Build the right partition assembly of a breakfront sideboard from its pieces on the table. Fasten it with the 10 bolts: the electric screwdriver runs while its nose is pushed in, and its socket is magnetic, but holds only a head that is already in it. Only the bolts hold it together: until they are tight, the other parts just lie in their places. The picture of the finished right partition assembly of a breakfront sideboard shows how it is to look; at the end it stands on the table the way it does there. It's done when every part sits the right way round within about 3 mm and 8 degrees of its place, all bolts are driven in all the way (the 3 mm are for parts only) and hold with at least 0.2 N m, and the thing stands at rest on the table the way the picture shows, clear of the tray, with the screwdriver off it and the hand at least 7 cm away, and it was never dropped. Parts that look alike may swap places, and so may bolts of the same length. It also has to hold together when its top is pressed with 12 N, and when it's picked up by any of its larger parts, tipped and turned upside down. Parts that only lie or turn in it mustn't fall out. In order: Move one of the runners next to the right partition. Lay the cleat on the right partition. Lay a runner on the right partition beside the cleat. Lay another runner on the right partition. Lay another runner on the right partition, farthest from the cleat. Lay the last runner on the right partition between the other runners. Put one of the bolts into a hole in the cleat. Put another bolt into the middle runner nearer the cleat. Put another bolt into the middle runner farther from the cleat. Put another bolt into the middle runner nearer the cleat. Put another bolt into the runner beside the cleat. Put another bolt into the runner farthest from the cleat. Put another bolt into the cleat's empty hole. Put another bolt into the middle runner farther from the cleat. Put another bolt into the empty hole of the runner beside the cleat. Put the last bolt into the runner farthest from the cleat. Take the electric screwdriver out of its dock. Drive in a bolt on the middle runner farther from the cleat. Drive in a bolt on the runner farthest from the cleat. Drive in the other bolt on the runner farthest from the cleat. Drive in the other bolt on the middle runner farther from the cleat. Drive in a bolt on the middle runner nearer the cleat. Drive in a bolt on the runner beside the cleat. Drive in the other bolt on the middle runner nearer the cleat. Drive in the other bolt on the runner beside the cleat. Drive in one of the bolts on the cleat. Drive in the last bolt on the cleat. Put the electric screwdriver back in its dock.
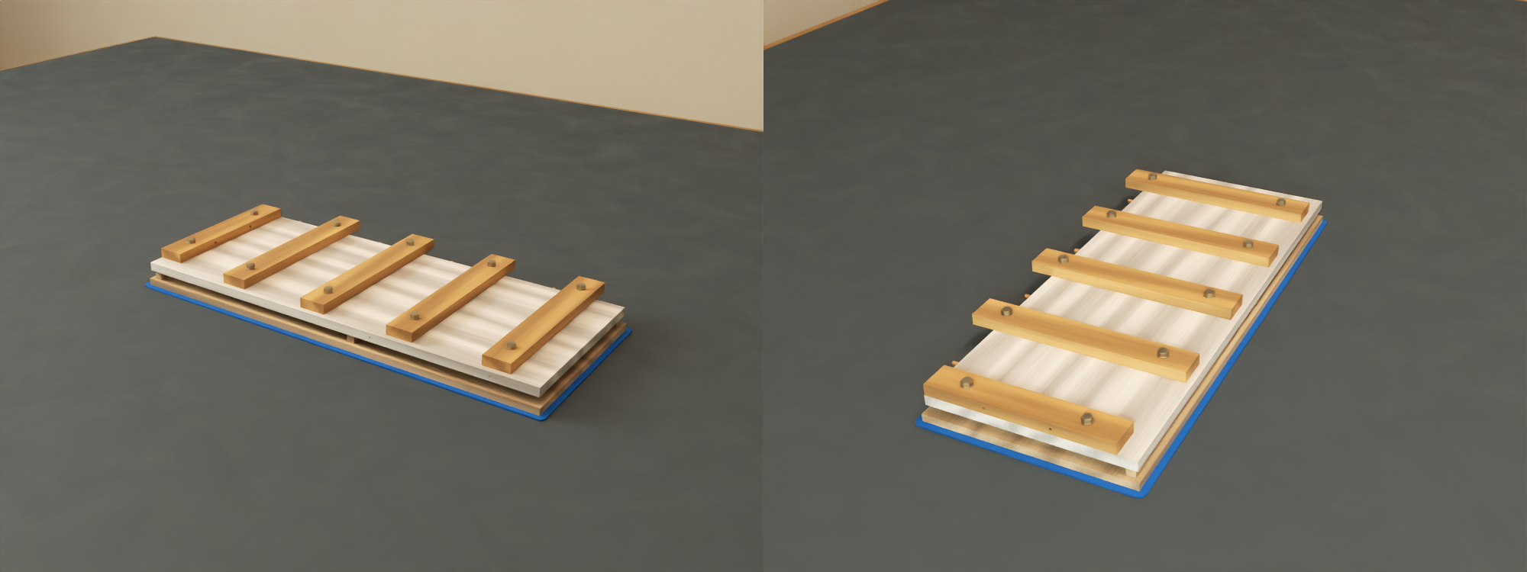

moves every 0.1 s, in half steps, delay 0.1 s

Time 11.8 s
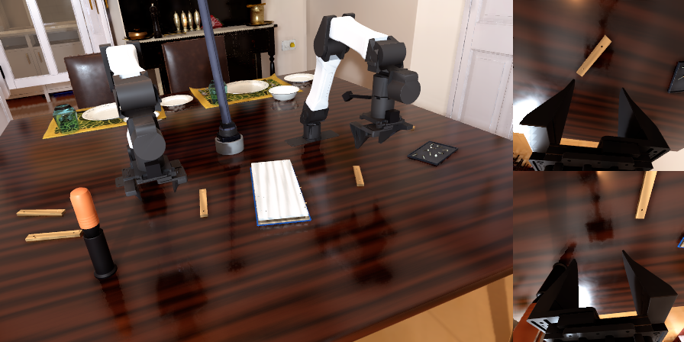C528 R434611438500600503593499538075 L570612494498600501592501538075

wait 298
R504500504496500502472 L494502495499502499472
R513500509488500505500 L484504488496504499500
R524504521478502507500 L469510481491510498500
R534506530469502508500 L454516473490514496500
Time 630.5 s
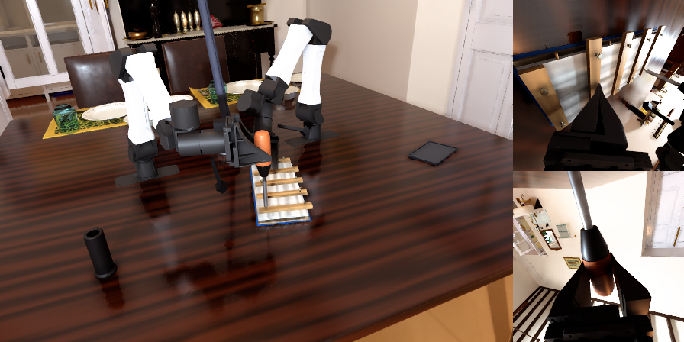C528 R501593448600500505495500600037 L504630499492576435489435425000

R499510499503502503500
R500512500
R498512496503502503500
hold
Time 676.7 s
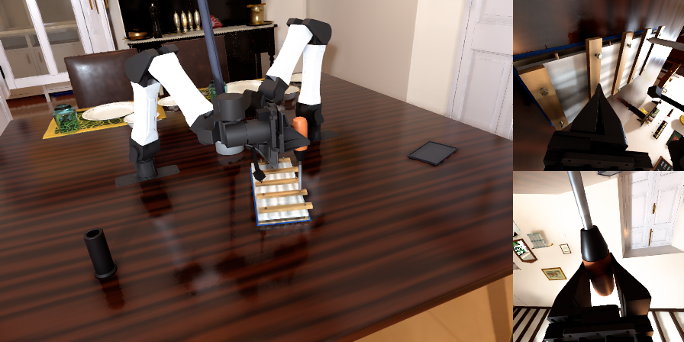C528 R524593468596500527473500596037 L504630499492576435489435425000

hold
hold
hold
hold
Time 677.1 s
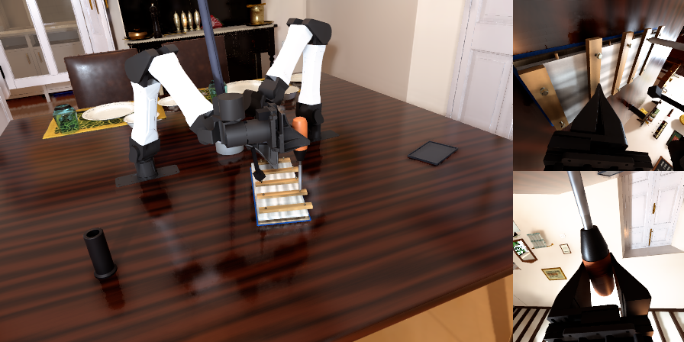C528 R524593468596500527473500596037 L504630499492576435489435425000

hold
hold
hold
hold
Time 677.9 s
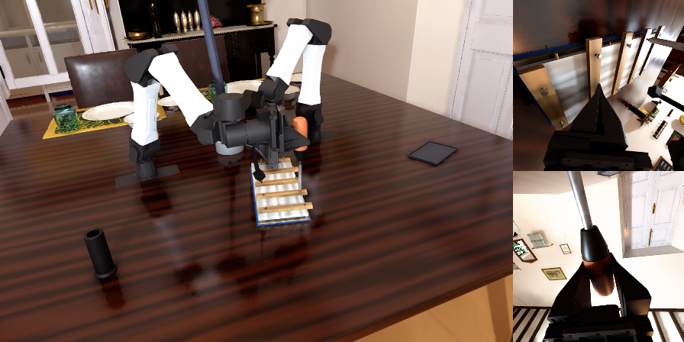C528 R524593469596500528472500596037 L504630499492576435489435425000

R501484501495496493500
R503484505
R503486505495496493500
R502486504497496495500
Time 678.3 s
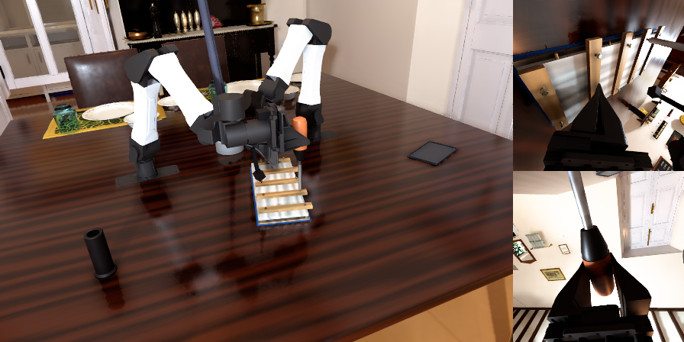C528 R524593469596499529471500596037 L504630499492576435489435425000

R502496504499496499500
R497510500502500504500
R499514501
R499514504503498505500
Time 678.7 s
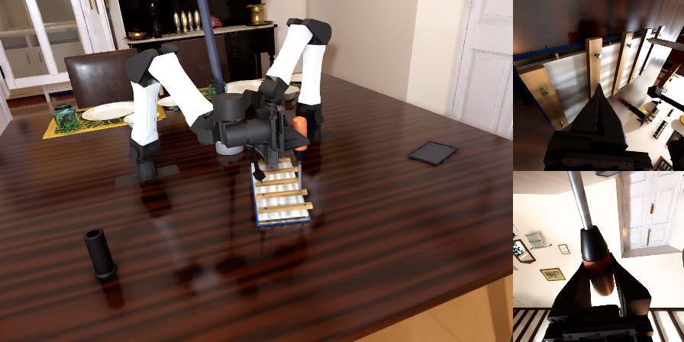C528 R524593469596500528472500596037 L504630499492576435489435425000

R499514504
hold
hold
hold
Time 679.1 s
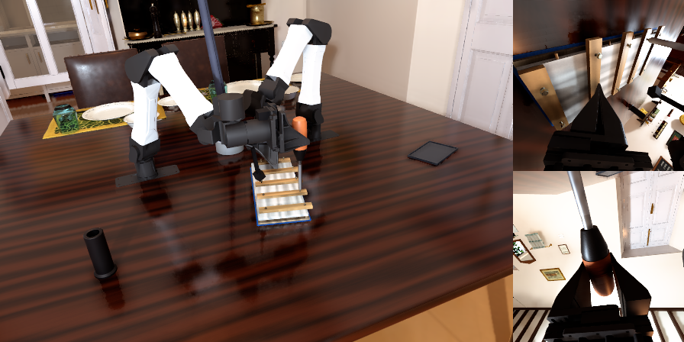C528 R524593469596500529471500596037 L504630499492576435489435425000

hold
hold
hold
hold
hold
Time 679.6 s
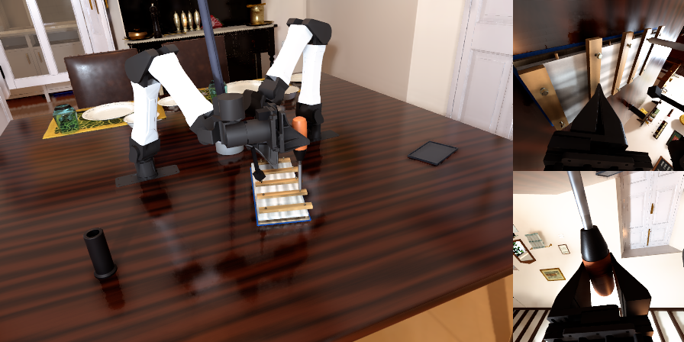C528 R524593469596500529471500596037 L504630499492576435489435425000

hold
hold
hold
hold
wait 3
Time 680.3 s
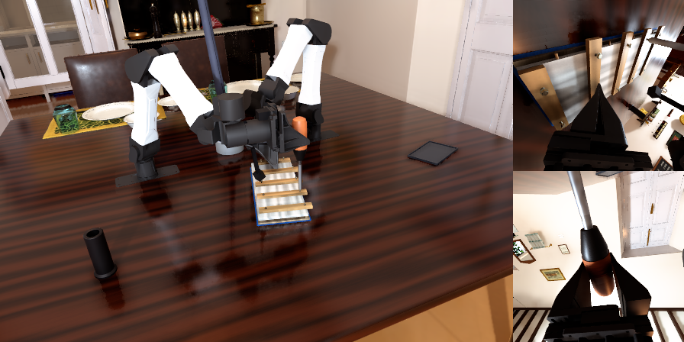C528 R524593469596500529471500596037 L504630499492576435489435425000

hold
R497526503506500508500
R495544503511500515500
R489564504514500520500
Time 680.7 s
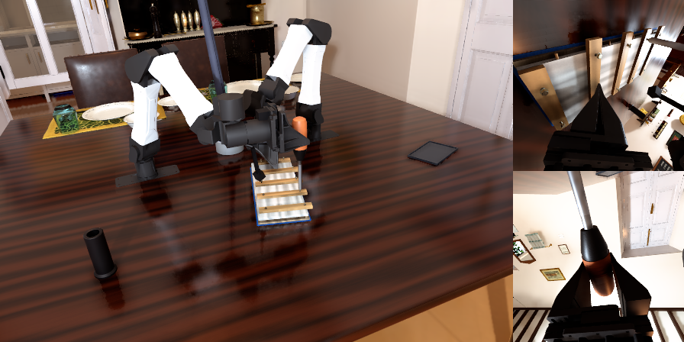C528 R524594469596500529471500596037 L504630499492576435489435425000

R486584509520500526500
R482604514523500531500
R477624517529500536500
R475630516531500538500
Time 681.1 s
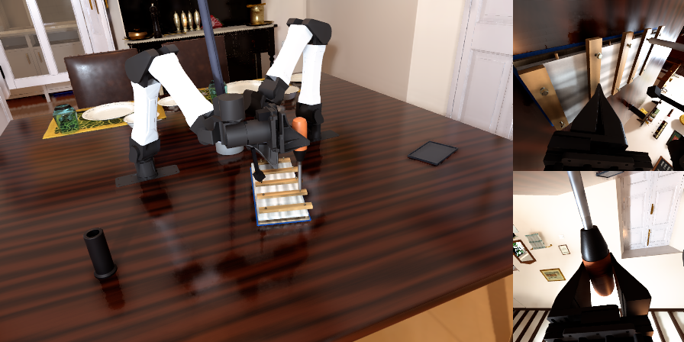C528 R524595469596501529471500596037 L504630499492576435489435425000

R476628519
hold
hold
hold
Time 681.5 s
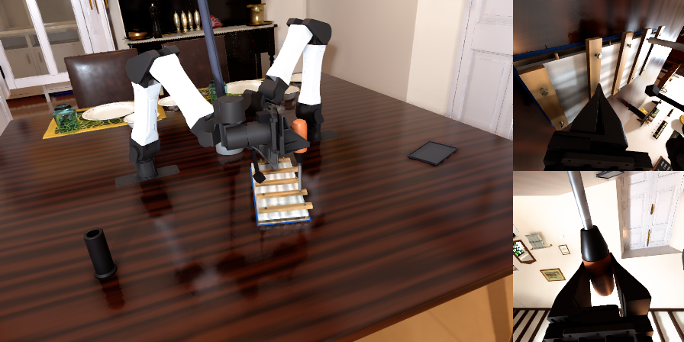C528 R524596469596500529471500596037 L504630499492576435489435425000

R475622516
hold
hold
R476624519
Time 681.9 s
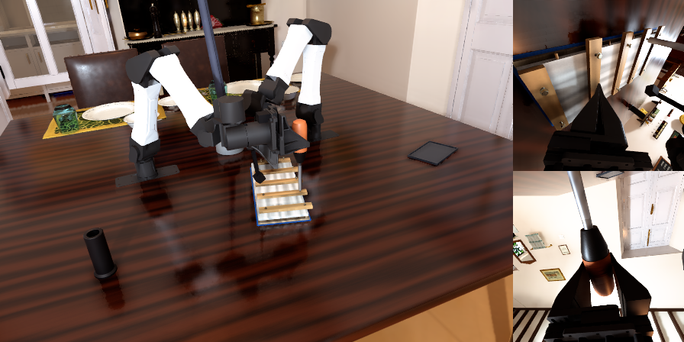C528 R524596469596500529471500596037 L504630499492576435489435425000

hold
hold
R475624516531500541500
hold
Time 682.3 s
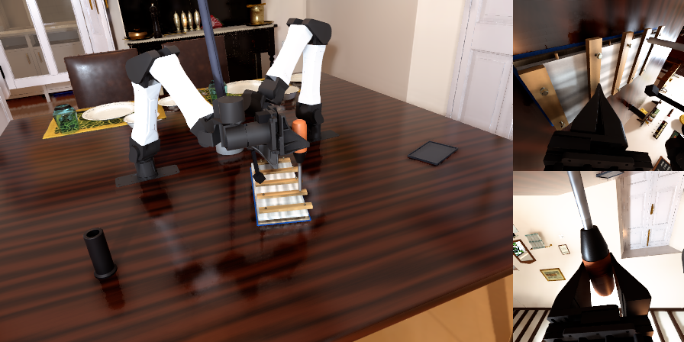C528 R524596469596500529471500596037 L504630499492576435489435425000

hold
hold
hold
hold
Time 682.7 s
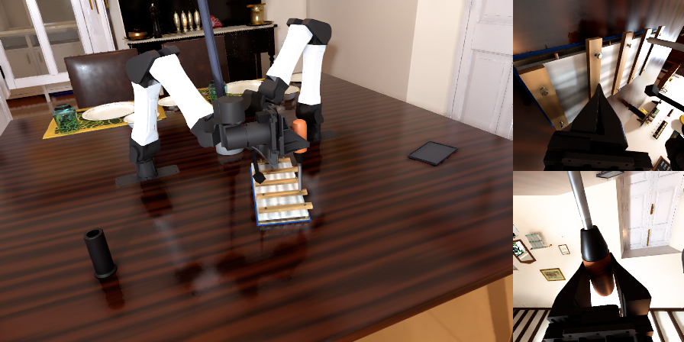C528 R524596469596500529471500596037 L504630499492576435489435425000

hold
hold
hold
R475626516
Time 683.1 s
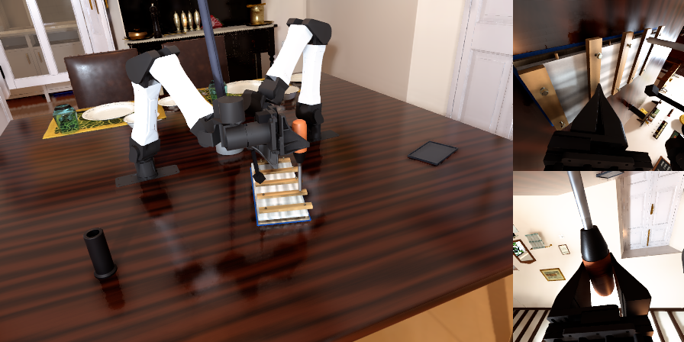C528 R524596469596500529471500596037 L504630499492576435489435425000

hold
hold
hold
hold
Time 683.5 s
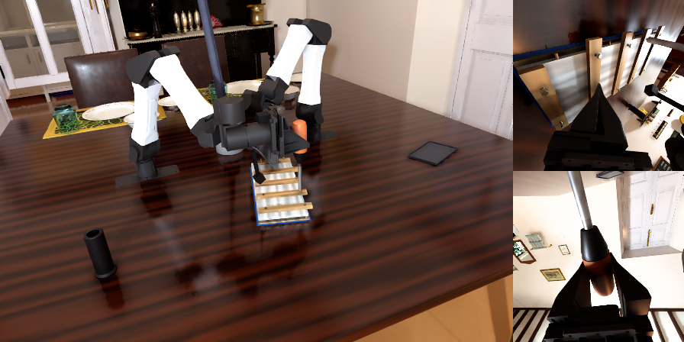C528 R524596469596500529471500596037 L504630499492576435489435425000

R476624519
hold
hold
hold
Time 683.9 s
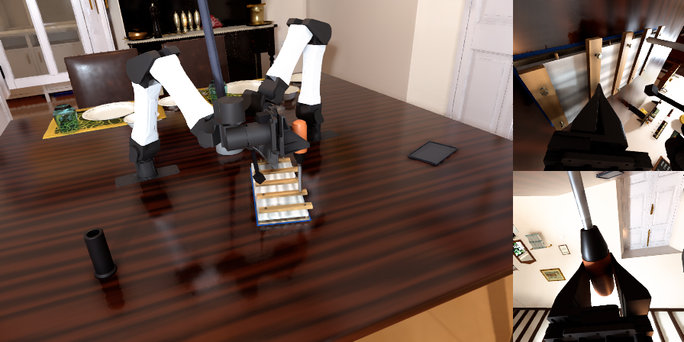C528 R524596469596500529471500596037 L504630499492576435489435425000

R474626517
hold
hold
hold
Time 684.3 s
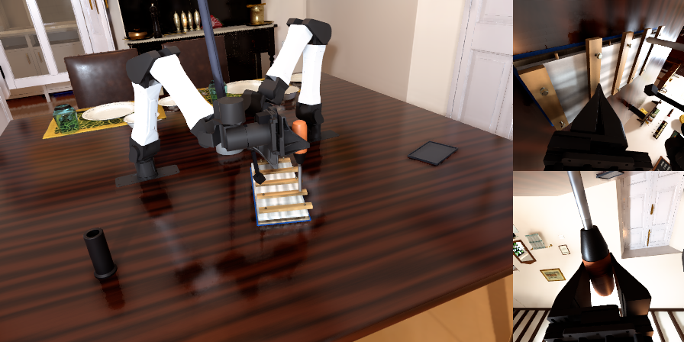C528 R524596469596500529471500596037 L504630499493576435489435425000

hold
hold
hold
R474626517
